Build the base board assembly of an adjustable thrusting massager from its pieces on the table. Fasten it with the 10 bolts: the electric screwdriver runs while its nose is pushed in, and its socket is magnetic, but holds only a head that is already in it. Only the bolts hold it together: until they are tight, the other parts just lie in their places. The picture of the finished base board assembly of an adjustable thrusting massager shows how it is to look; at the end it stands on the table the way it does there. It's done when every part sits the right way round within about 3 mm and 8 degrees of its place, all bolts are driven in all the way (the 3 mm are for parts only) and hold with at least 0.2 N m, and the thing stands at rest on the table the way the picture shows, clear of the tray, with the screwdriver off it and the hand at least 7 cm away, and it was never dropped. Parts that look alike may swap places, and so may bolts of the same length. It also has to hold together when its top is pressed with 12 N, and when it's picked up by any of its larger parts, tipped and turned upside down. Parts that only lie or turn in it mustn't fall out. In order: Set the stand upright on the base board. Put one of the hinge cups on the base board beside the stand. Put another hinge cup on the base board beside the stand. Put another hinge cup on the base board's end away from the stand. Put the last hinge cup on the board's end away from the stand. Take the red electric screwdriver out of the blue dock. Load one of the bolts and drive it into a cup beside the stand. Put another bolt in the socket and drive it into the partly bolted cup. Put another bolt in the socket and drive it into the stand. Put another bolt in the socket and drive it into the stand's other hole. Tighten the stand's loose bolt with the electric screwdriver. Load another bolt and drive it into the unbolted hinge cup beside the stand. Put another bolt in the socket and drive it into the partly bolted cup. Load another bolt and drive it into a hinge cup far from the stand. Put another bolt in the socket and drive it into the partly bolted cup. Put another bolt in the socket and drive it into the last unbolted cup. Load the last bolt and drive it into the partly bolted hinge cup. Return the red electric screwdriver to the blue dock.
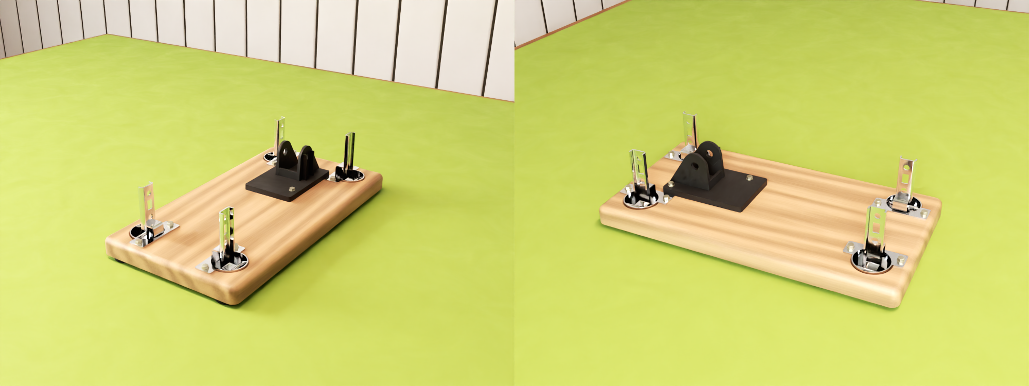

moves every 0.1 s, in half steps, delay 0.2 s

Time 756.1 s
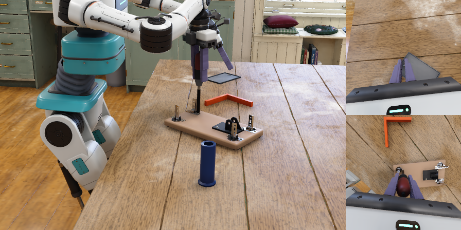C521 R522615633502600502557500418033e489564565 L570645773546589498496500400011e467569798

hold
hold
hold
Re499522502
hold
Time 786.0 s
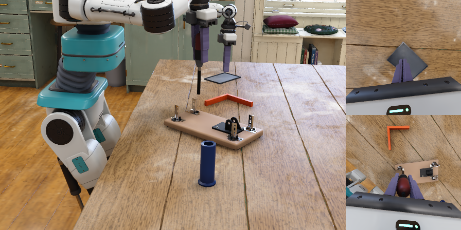C521 R522597634502600502554501416032e491549566 L562647765492599490514491401002e489574782

R490482596500550500500 L447488398457460524500
R490486598500554500500 L449486400458462528500
R488486596502554499500 L449484400459464531500
R486486590501550498500 L449484400459466533500
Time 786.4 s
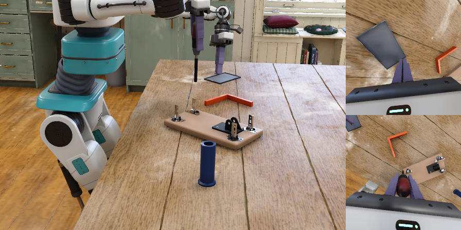C521 R520591652502600501525500403032e498542581 L550645743487590458545467417002e483578786

R490498571501540498500 L449482400460468535500
R494512547501528498500 L450480402461470539500
R498516523502514499500 L452480403461472541500
R498514509 L452480405462476543500
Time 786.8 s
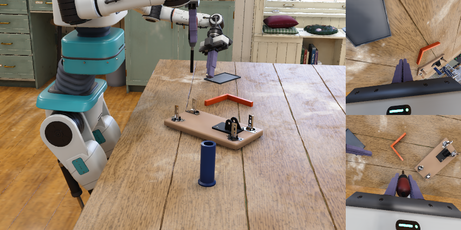C521 R518590672503600499488500401032e502538599 L538642721482568429573461444002e477584787

R499508502500502500500 L451480405462480545500
L451480407462482545500
L456482412466486542500e485540481
L462482419471490539500
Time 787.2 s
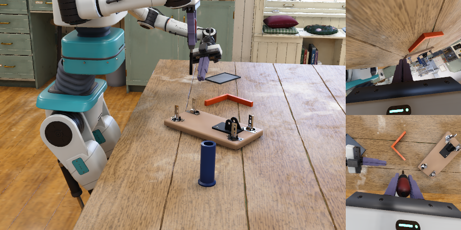C521 R518593676503600500481500402032e503539602 L526637698479538410592477469002e473592786

L472488433480494528500
L480496447489496513500
L488500464495498505500
L494500479
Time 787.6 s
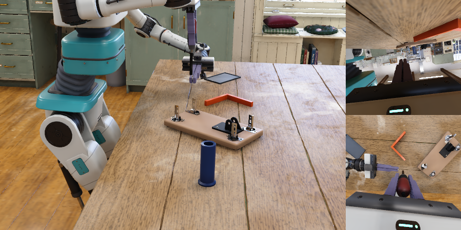C521 R518593676503600500481500402032e503539602 L518633680480512403598499480002e470600781

L497500490
hold
hold
hold
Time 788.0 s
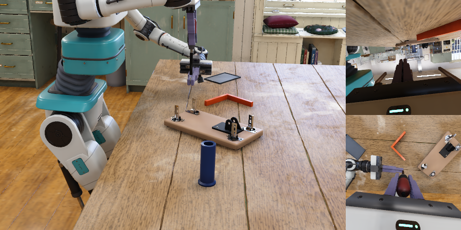C521 R518593676503600500481500402032e503539602 L516633674481509402598501481002e470602779

hold
L500500500
L500500500500500500509
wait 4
L500500500500500500509
hold
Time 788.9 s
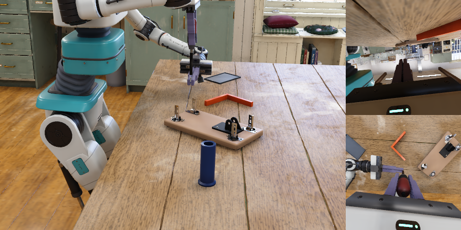C521 R518593676503600500481500402032e503540602 L516633674481509402598501481002e470602779

L500500500500500500509
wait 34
R498502501
R498510501500498500500
R498514499
R498512499
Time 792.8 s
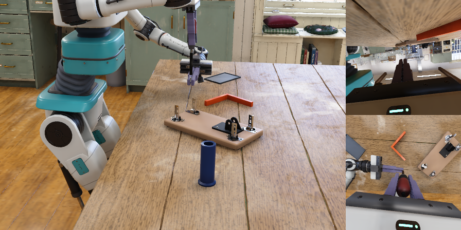C521 R518593676503600500481500402032e503540602 L516633674481509402598501481003e470602779

R500508500
R500508500
R500508500 L500496500496500501500
R500506500 L500496500492500500500
